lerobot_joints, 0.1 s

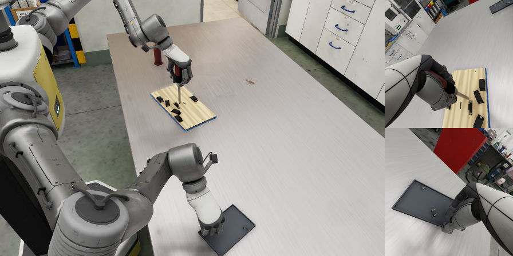R joints 58 86 -87 130 49 -90 145, 501 -468 27, 0 4 -100, 22 -97 -4, 0, tips 19 44 122, 20 55 123, 7 48 70, -11 46 62. L joints 97 66 -104 130 55 -42 62, 575 114 152, -1 5 -100, -76 64 4, 19, tips 15 -30 134, 26 -66 135, 8 -66 135, -11 -47 60. Torso joints 621. Base. Camera 327 -848 794, 22 70 -67, 95 -30 0
{"right_j1.pos": 58.2, "right_j2.pos": 85.7, "right_j3.pos": -86.9, "right_j4.pos": 130.0, "right_j5.pos": 49.0, "right_j6.pos": -89.7, "right_j7.pos": 144.6, "right_grip.pos": 0, "right_thumb_x.pos": 18.5, "right_thumb_y.pos": 43.7, "right_thumb_z.pos": 122.2, "right_index_x.pos": 19.7, "right_index_y.pos": 55.4, "right_index_z.pos": 123.2, "right_middle_x.pos": 7.4, "right_middle_y.pos": 47.8, "right_middle_z.pos": 70.1, "right_ring_x.pos": -10.7, "right_ring_y.pos": 45.7, "right_ring_z.pos": 62.2, "left_j1.pos": 97.0, "left_j2.pos": 66.1, "left_j3.pos": -104.1, "left_j4.pos": 130.5, "left_j5.pos": 55.3, "left_j6.pos": -42.0, "left_j7.pos": 61.9, "left_grip.pos": 19, "left_thumb_x.pos": 15.3, "left_thumb_y.pos": -30.4, "left_thumb_z.pos": 133.7, "left_index_x.pos": 26.2, "left_index_y.pos": -66.0, "left_index_z.pos": 134.6, "left_middle_x.pos": 7.5, "left_middle_y.pos": -66.1, "left_middle_z.pos": 135.1, "left_ring_x.pos": -11.0, "left_ring_y.pos": -46.9, "left_ring_z.pos": 60.2, "t1.pos": 620.9, "forward.pos": 0.0, "left.pos": 0.0, "turn_left.pos": 0.0}

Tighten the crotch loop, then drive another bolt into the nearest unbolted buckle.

{"right_j1.pos": 59.9, "right_j2.pos": 87.2, "right_j3.pos": -85.9, "right_j4.pos": 129.7, "right_j5.pos": 50.5, "right_j6.pos": -83.9, "right_j7.pos": 130.3, "right_grip.pos": 1, "right_thumb_x.pos": 16.5, "right_thumb_y.pos": 47.9, "right_thumb_z.pos": 120.4, "right_index_x.pos": 20.1, "right_index_y.pos": 51.9, "right_index_z.pos": 121.4, "right_middle_x.pos": 7.4, "right_middle_y.pos": 47.9, "right_middle_z.pos": 70.1, "right_ring_x.pos": -10.7, "right_ring_y.pos": 44.9, "right_ring_z.pos": 62.7, "left_j1.pos": 97.1, "left_j2.pos": 66.1, "left_j3.pos": -104.1, "left_j4.pos": 130.5, "left_j5.pos": 55.4, "left_j6.pos": -42.0, "left_j7.pos": 61.8, "left_grip.pos": 4, "left_thumb_x.pos": 8.3, "left_thumb_y.pos": -61.5, "left_thumb_z.pos": 121.0, "left_index_x.pos": 23.4, "left_index_y.pos": -52.2, "left_index_z.pos": 129.6, "left_middle_x.pos": 6.9, "left_middle_y.pos": -54.9, "left_middle_z.pos": 130.8, "left_ring_x.pos": -11.0, "left_ring_y.pos": -47.0, "left_ring_z.pos": 60.2, "t1.pos": 621.0, "forward.pos": 0.0, "left.pos": 0.0, "turn_left.pos": 0.0}
